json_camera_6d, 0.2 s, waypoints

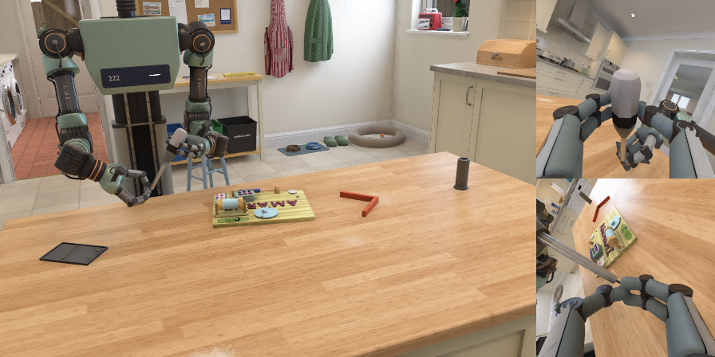R -347 46 1393, 79 42 44, -17 85 -49, 0, tips 0 -3 128, 12 2 130, -12 3 130. L -268 -98 1383, -41 6 -91, -82 -46 34, 27, tips 0 22 144, 12 -23 146, -12 -22 146. Base. Camera 617, -4 -94 -34
{"right": {"position": [-0.347, 0.046, 1.393], "rotation": [0.583, -0.317, -0.748, -0.171, 0.852, -0.495], "gripper": 0.000, "thumb": [0.000, -0.003, 0.128], "index": [0.012, 0.002, 0.130], "middle": [-0.012, 0.003, 0.130]}, "left": {"position": [-0.268, -0.098, 1.383], "rotation": [0.394, -0.888, -0.236, -0.824, -0.455, 0.338], "gripper": 0.027, "thumb": [0.000, 0.022, 0.144], "index": [0.012, -0.023, 0.146], "middle": [-0.012, -0.022, 0.146]}, "base": [0.000, 0.000, 0.000]}

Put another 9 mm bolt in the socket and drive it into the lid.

{"right": {"position": [-0.347, 0.047, 1.394], "rotation": [0.583, -0.318, -0.748, -0.171, 0.852, -0.495], "gripper": 0.000, "thumb": [0.000, -0.002, 0.127], "index": [0.012, 0.001, 0.129], "middle": [-0.012, 0.000, 0.128]}, "left": {"position": [-0.268, -0.099, 1.383], "rotation": [0.393, -0.889, -0.234, -0.825, -0.454, 0.338], "gripper": 0.013, "thumb": [0.000, -0.009, 0.129], "index": [0.012, 0.002, 0.137], "middle": [-0.012, 0.003, 0.136]}, "base": [0.000, 0.000, 0.000]}
